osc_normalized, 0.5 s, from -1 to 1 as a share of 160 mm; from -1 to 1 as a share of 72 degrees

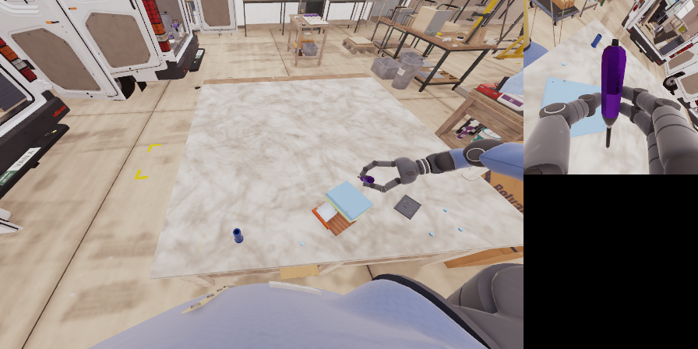R 562 -503 331, 16 83 -53, 79 21 57, 23, tips 0 -23 176, 15 22 177, -15 23 177. Base. Head -4 51. Camera 129 -16 947, 62 -4 -78, -7 -100 -1

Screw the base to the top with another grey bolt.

[-0.015, 0.479, 0.242, 0.252, 0.344, -0.035, 0.89, 0.000, 0.000, 0.000, 0.000, 0.000, 0.000, 0.000, 0.000, 0.000, 0.000, 0.000, 0.000, 0.000, 0.000]
